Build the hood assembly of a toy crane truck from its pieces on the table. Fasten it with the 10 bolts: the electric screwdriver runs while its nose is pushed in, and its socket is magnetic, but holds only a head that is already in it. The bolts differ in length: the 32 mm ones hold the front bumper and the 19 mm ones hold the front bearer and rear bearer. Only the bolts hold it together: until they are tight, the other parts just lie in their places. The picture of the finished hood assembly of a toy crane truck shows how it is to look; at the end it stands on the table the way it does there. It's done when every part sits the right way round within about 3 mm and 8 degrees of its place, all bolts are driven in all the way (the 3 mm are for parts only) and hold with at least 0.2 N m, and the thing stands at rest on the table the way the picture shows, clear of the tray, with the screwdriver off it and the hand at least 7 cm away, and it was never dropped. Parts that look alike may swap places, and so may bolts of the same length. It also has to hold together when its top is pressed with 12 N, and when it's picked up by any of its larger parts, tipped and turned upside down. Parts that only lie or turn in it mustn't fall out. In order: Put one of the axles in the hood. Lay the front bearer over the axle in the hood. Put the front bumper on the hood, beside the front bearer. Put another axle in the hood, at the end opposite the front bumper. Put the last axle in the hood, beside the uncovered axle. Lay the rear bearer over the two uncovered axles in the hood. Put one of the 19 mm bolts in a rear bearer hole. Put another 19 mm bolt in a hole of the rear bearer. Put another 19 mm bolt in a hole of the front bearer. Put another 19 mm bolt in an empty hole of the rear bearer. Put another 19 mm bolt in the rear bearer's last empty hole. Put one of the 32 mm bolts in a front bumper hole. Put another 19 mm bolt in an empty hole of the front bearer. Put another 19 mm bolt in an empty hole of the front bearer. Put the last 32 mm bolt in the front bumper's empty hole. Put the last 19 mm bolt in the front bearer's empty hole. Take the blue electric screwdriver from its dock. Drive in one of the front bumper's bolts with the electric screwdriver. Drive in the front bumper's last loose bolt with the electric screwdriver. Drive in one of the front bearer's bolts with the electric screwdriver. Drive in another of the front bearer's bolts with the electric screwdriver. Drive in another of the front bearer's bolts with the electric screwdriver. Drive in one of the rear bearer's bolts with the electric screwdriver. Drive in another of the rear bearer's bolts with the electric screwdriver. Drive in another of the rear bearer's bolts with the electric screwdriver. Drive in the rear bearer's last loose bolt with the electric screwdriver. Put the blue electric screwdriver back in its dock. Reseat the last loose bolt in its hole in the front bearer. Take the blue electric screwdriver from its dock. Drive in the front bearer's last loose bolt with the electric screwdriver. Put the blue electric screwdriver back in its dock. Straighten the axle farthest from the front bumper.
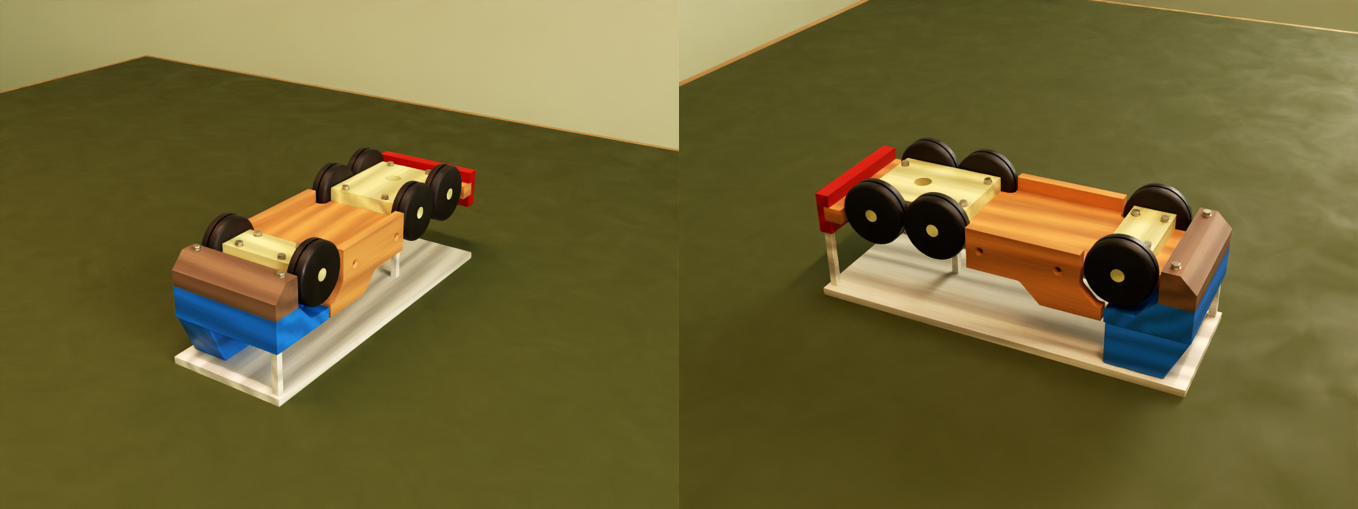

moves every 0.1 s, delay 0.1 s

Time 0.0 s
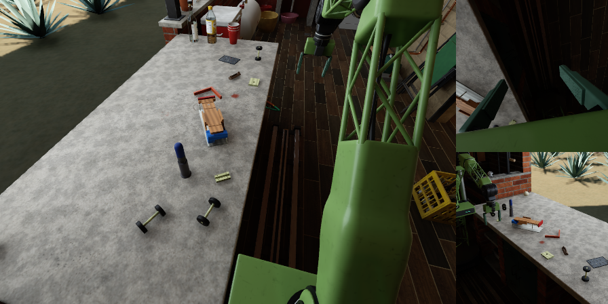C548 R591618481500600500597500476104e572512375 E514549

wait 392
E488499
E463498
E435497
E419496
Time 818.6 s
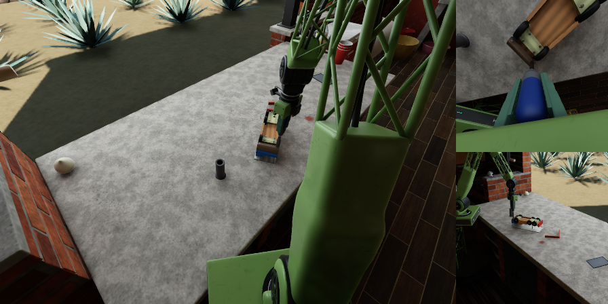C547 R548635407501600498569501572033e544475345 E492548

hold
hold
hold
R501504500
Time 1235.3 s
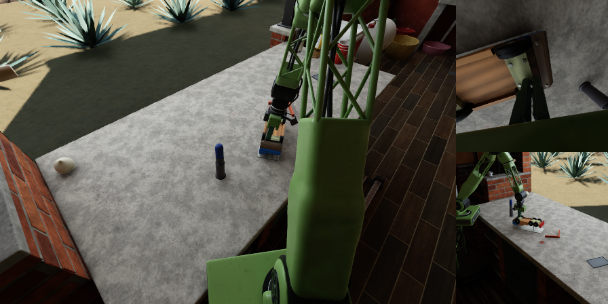C547 R540662420489599488474486405005e545495377 E492548

R500500500500500494500
R500500500500500495500
R501500500500500497500
R501501500500500498500
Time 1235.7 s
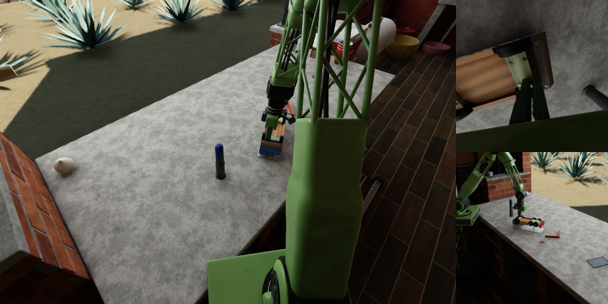C547 R540662420495599488473488405005e542495377 E492548

hold
R500500500
hold
hold
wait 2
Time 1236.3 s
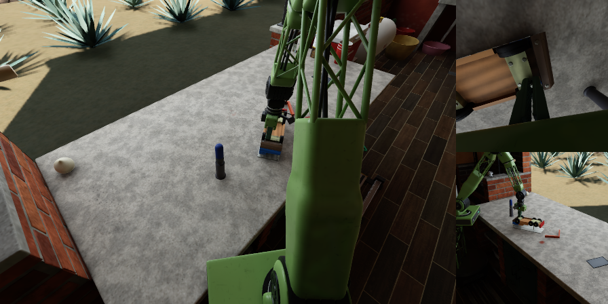C547 R540662420496599488473488404005e542495377 E492548

hold
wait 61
R500501500500500500514
R500502500500500500506
hold
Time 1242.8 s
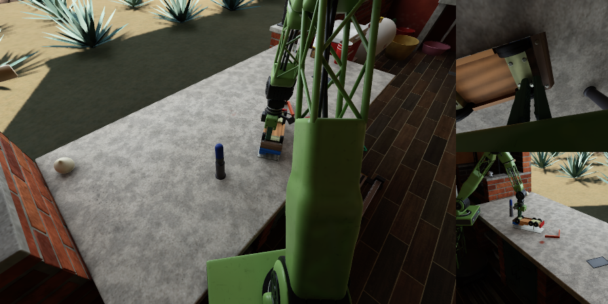C547 R540662420496599488473488404010e542495377 E492548

hold
hold
hold
hold
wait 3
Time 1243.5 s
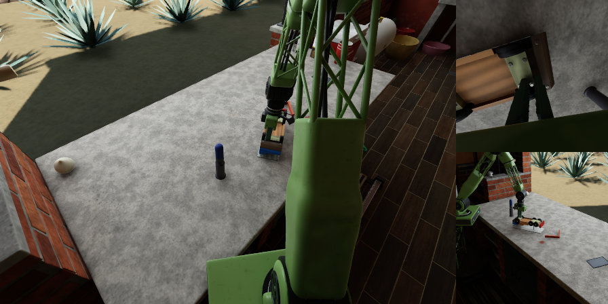C547 R540662420496599488473488404012e542495377 E492548

hold
hold
hold
hold
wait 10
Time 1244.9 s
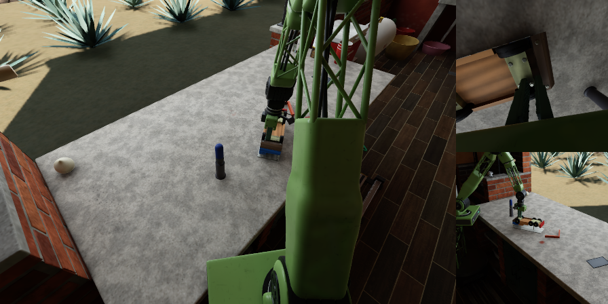C547 R540662420496599488473488404012e542495377 E492548

hold
hold
hold
hold
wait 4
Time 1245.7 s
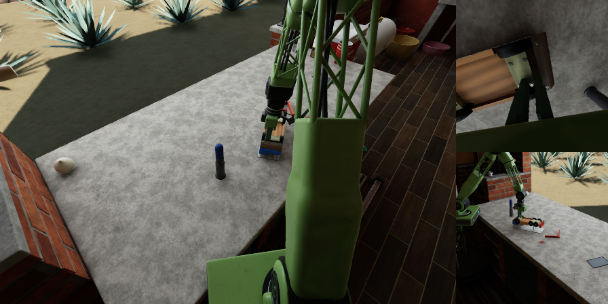C547 R540662420496599488473488404012e542495377 E492548

hold
hold
hold
hold
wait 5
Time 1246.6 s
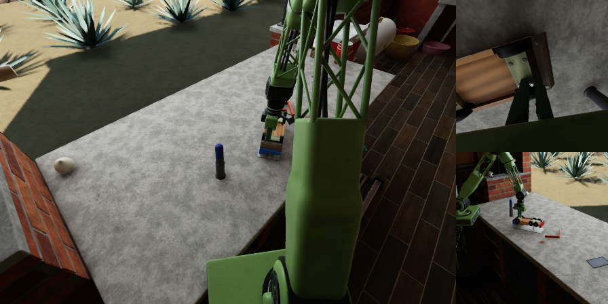C547 R540662420496599488473488404012e542495377 E492548

hold
hold
hold
hold
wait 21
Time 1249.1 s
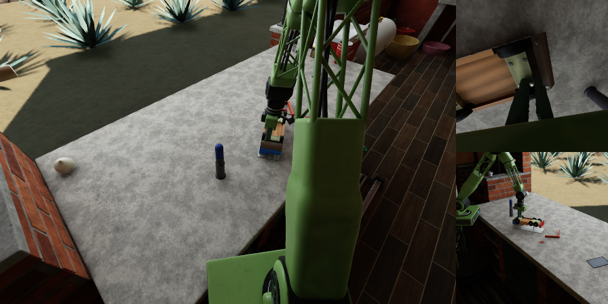C547 R540662420496599488473488404012e542495377 E492548

hold
R500499500
R500497500
R501494500
R501490500
R501488499
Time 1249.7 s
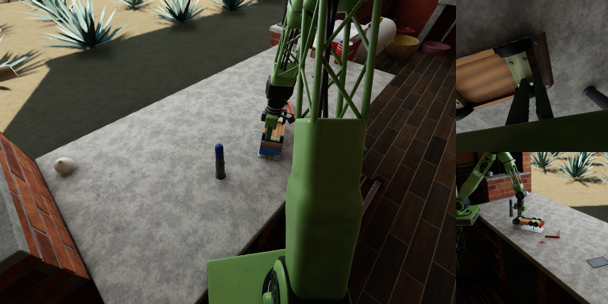C547 R540660420496599488473488405012e542494375 E492548

R500490500
R500494500
hold
hold
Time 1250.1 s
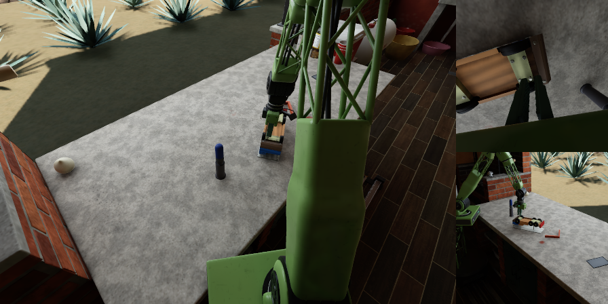C547 R540657420496599488473488404012e542492373 E492548

hold
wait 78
R500498500
R500494501
R500490501501500500500
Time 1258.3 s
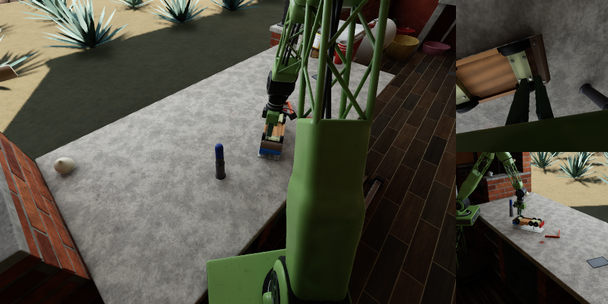C547 R540656420496599488473488405012e542491372 E492548

R500485500
R499479499502499500540
R496474499504498500540
R492469496506496500540
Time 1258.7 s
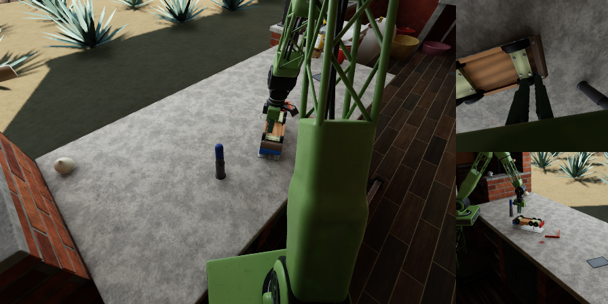C547 R539647420496600492474491404030e541486363 E492548

R485464492507492500500
R478461487507488500500
R471464483506485499500
R465469480505482499500
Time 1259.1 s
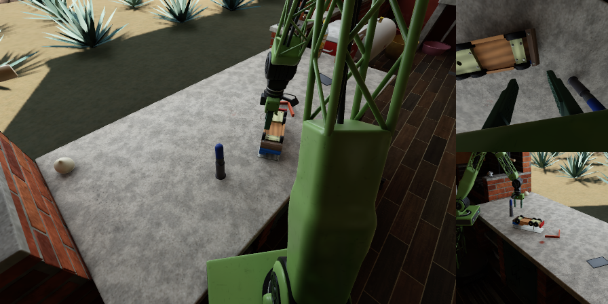C547 R532633416497600501488501401055e536475344 E492548

R460475477505479499500
R459480475504478499500
R457485474503477499500
R457491473502475499500
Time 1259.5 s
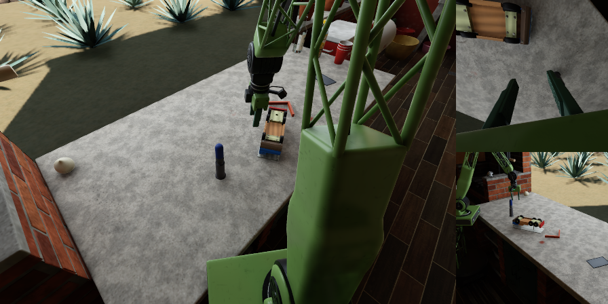C547 R515622405498600507520508402055e529469327 E492548

R456495472501475499500
R457502472499475499500
R459510472498476498500
R464517476497479498500
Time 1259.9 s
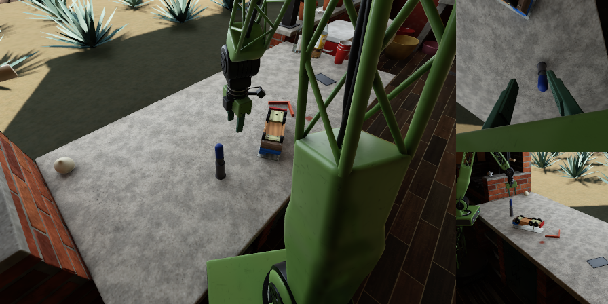C547 R496621393497600508555508417055e521467321 E492548

R473521482495484498500
R484521488495490498500
R493517494496496499500
R498511497497499500500
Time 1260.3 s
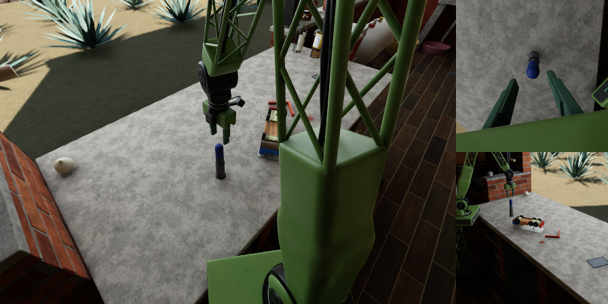C547 R486630385500600501571501430055e513470327 E492548

hold
hold
hold
hold
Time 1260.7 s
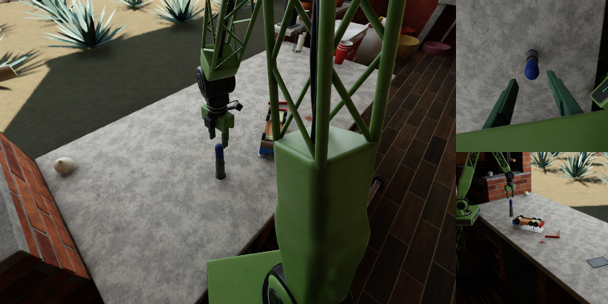C547 R486632385500600500572500430055e513471329 E492548

hold
hold
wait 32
R500503500
R501507499
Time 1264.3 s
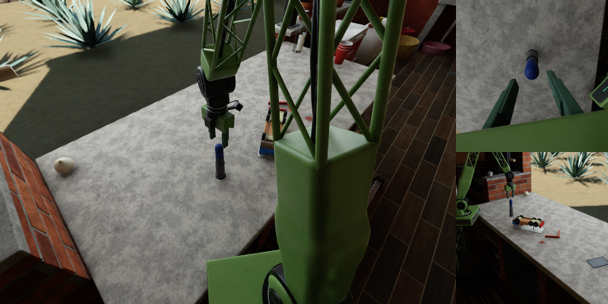C547 R486632385500600500572500430055e513471329 E492548

R501513499
R501516499
R500519500
R500521500
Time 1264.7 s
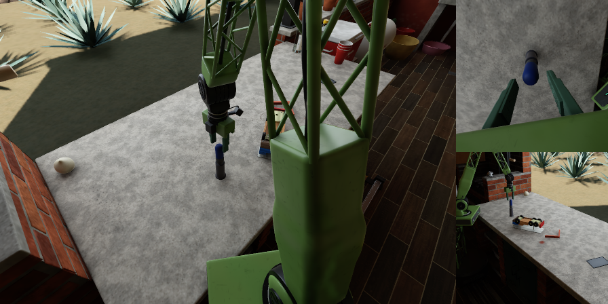C547 R486640385500600499571500430055e510474335 E492548

R500525500
R501528501
R501527501
R500524500
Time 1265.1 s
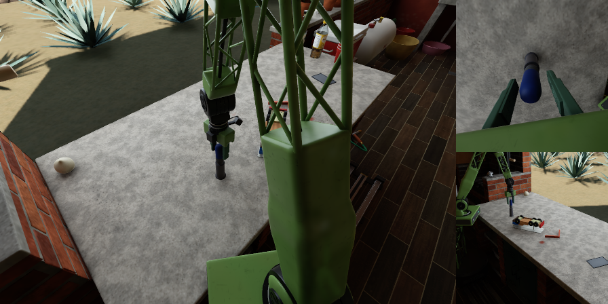C547 R487650385500600499571500430055e505480346 E492548

R500518499
R500512500
R500506500
hold
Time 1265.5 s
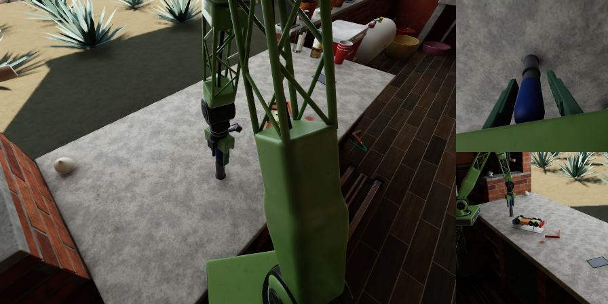C547 R487656385500600499572500430055e502483351 E492548

hold
R500499500500500500460
R500500500500500500460
R500500500500500500460
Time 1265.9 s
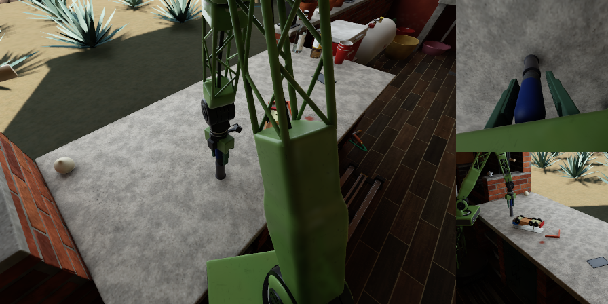C547 R486656385500600500572500430033e502483351 E492548

R500500500500500500464
hold
hold
hold
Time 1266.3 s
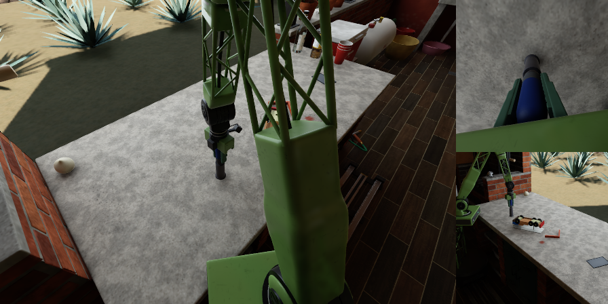C547 R486656385500600500572500430033e502483351 E492548

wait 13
R500498500
R500495500
R500488499
R500481499
